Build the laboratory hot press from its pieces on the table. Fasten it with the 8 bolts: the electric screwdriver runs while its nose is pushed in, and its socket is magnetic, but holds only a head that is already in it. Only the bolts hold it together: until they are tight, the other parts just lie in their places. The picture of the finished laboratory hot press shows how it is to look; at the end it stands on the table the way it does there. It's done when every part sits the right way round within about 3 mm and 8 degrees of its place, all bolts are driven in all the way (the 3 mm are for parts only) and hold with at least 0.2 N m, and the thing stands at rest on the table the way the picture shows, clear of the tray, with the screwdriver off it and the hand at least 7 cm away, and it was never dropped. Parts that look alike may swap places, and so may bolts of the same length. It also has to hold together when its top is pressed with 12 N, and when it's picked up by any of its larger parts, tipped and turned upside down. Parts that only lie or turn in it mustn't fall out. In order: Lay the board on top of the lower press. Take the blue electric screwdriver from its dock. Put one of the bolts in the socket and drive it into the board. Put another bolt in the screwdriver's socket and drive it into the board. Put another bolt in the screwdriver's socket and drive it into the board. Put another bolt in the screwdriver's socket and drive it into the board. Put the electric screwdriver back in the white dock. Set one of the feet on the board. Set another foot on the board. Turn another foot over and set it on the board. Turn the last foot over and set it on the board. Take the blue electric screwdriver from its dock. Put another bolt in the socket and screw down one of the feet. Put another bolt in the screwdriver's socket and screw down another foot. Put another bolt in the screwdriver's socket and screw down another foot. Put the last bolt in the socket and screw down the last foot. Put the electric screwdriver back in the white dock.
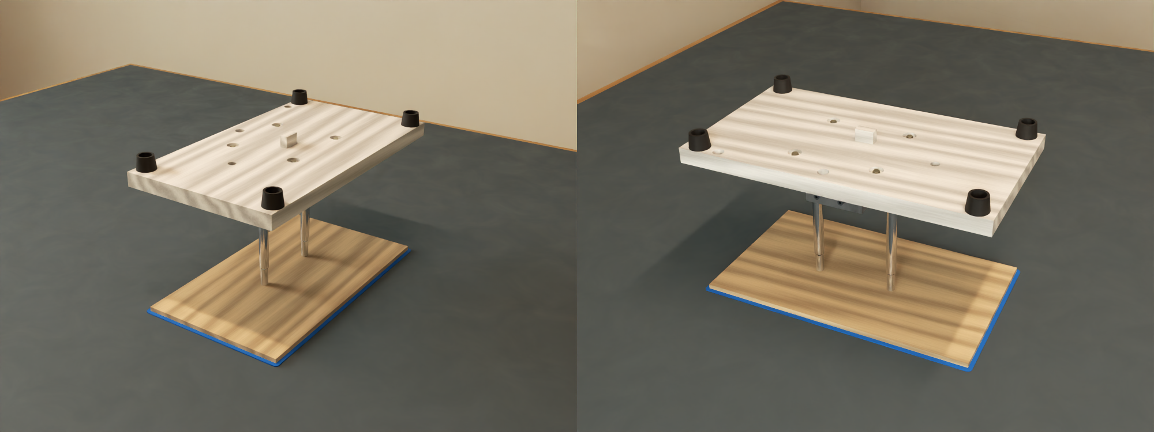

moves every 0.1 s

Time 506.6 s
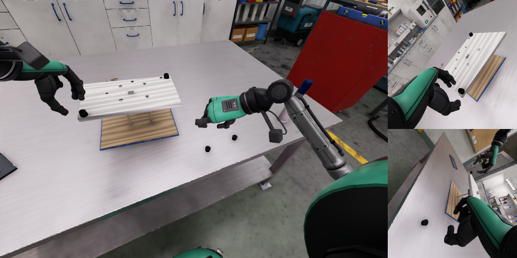C548 R521599339485593535402490485017t516525606i517570606m506543571r490540562l479539556e599587268 L429571329500600505489505401041t515481624i524425625m506425625r490460566l479461559e407578241 E476539

R498535494509486496500t500502500i500498500m500500497r500500497l500500498e499505487 L476486463507503499500t500501501
R499532495509487497500t500503500i500497500m500500497r500500497l500500498 L473490461507502498500
R500526497508488498500t501498501i500501502m500500506r500500505l500500504 L473492460508502498500
R500518498506490498500m500500506 L474493460508502499500
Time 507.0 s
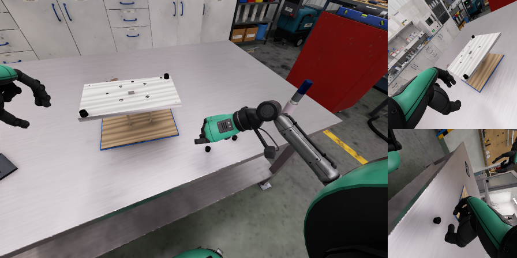C548 R520613335481588543406497465014t517527606i517568607m506543569r490540561l479539555e599589261 L418567311503599517486517402042t515482625i524425625m506425625r490460566l479461559e400583222 E476539

R500512499505494499500m500500505 L474493459507503499500e497511458
R500512499503497500500t500499500r500500502l500500502 L473494459507503499500
R500509499 L474494462506502499500
R500504500 L477494466506502499500
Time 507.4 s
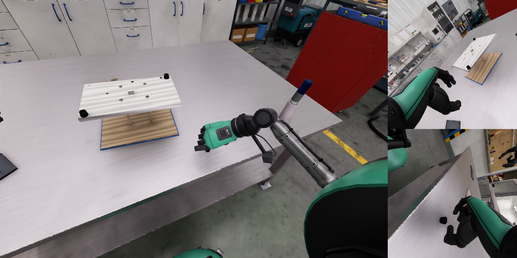C548 R520618334479586546409500459017t517524606i517570608m506543574r490540566l479539559e599589260 L407564295504596528483528405042t515482625i524425625m506425625r490460566l479461559e401587205 E476539

L481495473505502499500
L485497479503501499500
L490498487502500499500
hold
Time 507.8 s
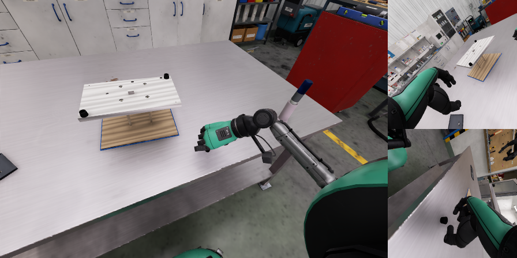C548 R520618335479586546409500459017t517524606i517570608m506543574r490540566l479539559e599589260 L401562286506594534482534408042t515482625i524425625m506425625r490460566l479461559e403590198 E476539

L499500499
hold
hold
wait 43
R501502500
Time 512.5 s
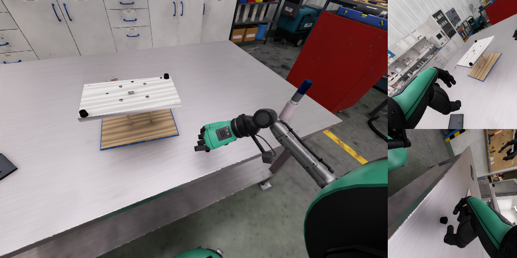C548 R520618335479586546409500459017t517524606i517570608m506543574r490540566l479539559e599589260 L400562286506594534482534408042t515482625i524425625m506425625r490460566l479461559e403590198 E476539

R503504500
R503506500
R502508501
R501509501
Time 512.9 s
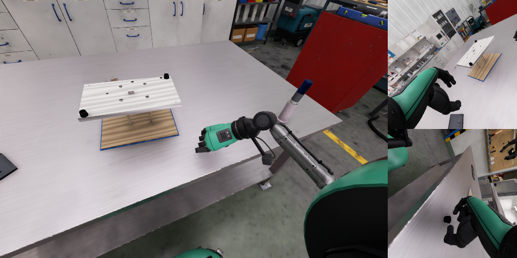C548 R521621335479586546409500459017t517524606i517570608m506543574r490540566l479539559e599590259 L400562286506594534482534408042t515482625i524425625m506425625r490460566l479461559e403590198 E476539

R501509500
R500507499
R500506499
R500505500
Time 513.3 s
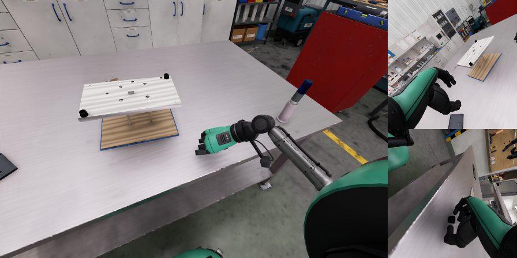C548 R521624335479586546409500459017t517524606i517570608m506543574r490540566l479539559e599590258 L400562286506594534482534408042t515482625i524425625m506425625r490460566l479461559e403590198 E476539

R500504500
hold
R500501500
hold
R500501500i500500499
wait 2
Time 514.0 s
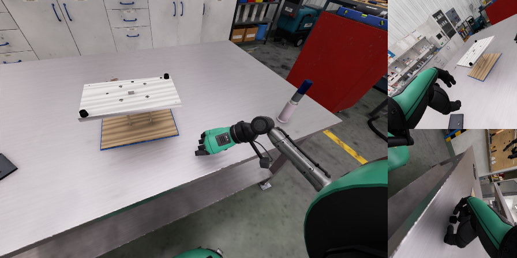C548 R521625335479586546409500459017t517524606i517570607m506543574r490540566l479539559e599590258 L400562286506594534482534408042t515482625i524425625m506425625r490460566l479461559e404590198 E476539

hold
hold
Ri499500501
Rt500499500
hold
hold
Re518480512
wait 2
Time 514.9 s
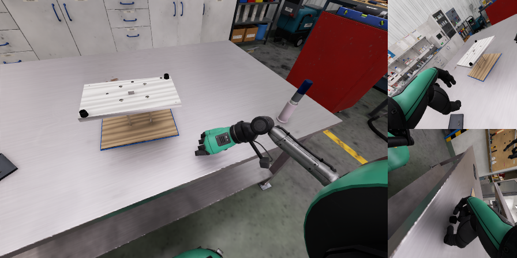C548 R521625335479586546409500459018t517523606i517570608m506543574r490540566l479539559e604585261 L400562286506594534482534408042t515482625i524425625m506425625r490460566l479461559e404590198 E476539

Rt500501500i500499500
L500500500
Rt500503499i500497499m500500499r500500498l500500499
Rt500504499i501495499m500500497r500500497l500500497
Rt500504499m500500497r500500497
Rt500503500m500500497r500500497l500500497
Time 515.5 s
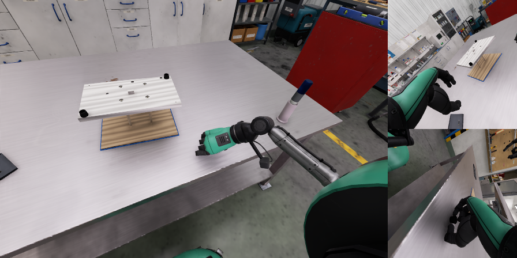C548 R521625335479586546409500459013t517527605i518566607m506543572r490540564l479539557e604585261 L400562286506594534482534408042t515482625i524425625m506425625r490460566l479461559e404590198 E476539

Rt500503500i500498500m500500497r500500497l500500498
Ri500498500m500500497r500500497l500501498
Rm500500497r500500497l500501498
Rt500502500i500497500m500500497r500501498l500501498
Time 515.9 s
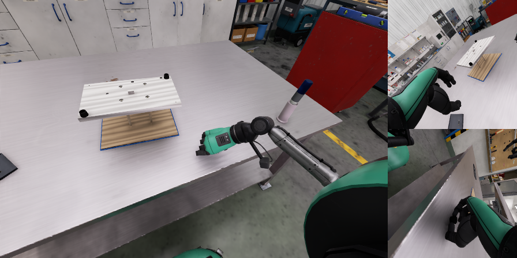C548 R521625335479586546409500459008t517530605i518564606m506543567r490540560l479540554e604585261 L400562286506594534482534408042t515482625i524425625m506425625r490460566l479461559e404590198 E476539

R500500500t501503500r500501498l500501498
Ri501497500m500501498
Rt501503499i501497499r500501498l500501499
Ri500497499m500501498
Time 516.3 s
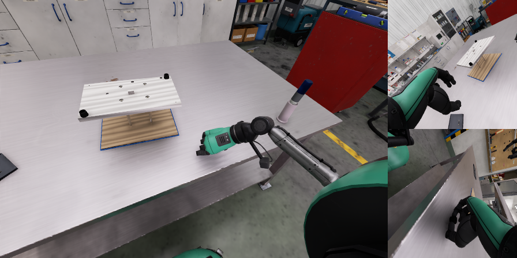C548 R521625335479586546409500459006t518532606i518562607m506544565r490541558l479541552e604585261 L400562286506594534482534408042t515482625i524425625m506425625r490460566l479461559e404590198 E476539

Rt500503499i500496499r499501499
hold
hold
Rt500503499
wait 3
Rt500503499
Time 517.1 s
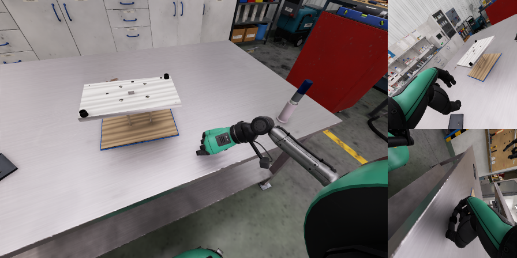C548 R521625335479586546409500459005t518533606i518561607m506544563r489542557l478542552e604585261 L400562286506594534482534408042t515482625i524425625m506425625r490460566l479461559e404590198 E476539

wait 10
Ri501496499
hold
Li500499500
R500493500498501500500 L502499503498498499500
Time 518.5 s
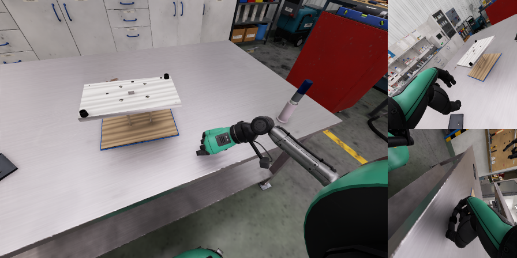C548 R521625335479586546409500460005t517533606i518561607m506544563r489542557l478542552e604585261 L401562286506594533483534408042t515482625i524425625m506425625r490460566l479461559e404590198 E476539

R499482500496503500500 L504498508495494496500
R496469501492505500500 L506497512494491493500
R492459501489507500500 L507497515494489489500
R489454502487509501500 L508496516495489486500
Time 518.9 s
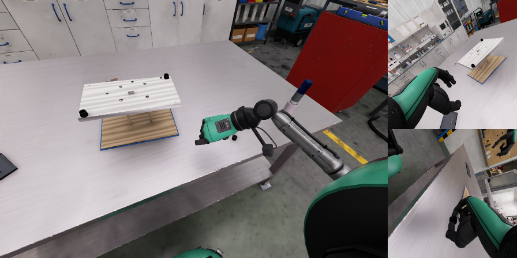C548 R519611335483592536405495468005t517533606i518561607m506544563r489542557l478542552e604583266 L403561291514595526499527404043t515482625i524424625m506425625r490460566l479461559e400587202 E476539

R487454501486510502500 L508496515497490485500e502501518
R488455501485510502500 L507497514498492484500
R489456501485510503500 L506498514499493483500
R489456502485511504500 L506498514499494483500
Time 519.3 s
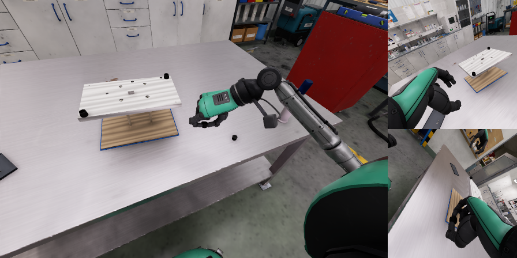C548 R514592335483597518402486485005t517533606i518561607m506544563r489542557l478542552e601580278 L407560297534590526516522404043t515482625i524424625m506425625r490460566l479461559e401588209 E476539

R488456502485511505500 L506498513498495482500
R488456502486510505500 L505498512497495482500
R489457501486510506500 L505498512496496482500
R489457501486511507500 L506498513495497483500
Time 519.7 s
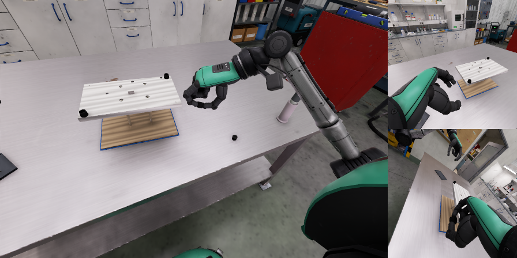C548 R509574335477597500403477504005t517533606i518561607m506544563r489542557l478542552e596576288 L410558303555580525527511404043t515482625i524424625m506425625r490460566l479461559e404589215 E476539

R488458501486511507500 L506499513494497483500
R485463501487510508500 L506499513492498483500
R480469500488510509500 L506499512491498484500
R473478499488510509500 L505499512491497485500
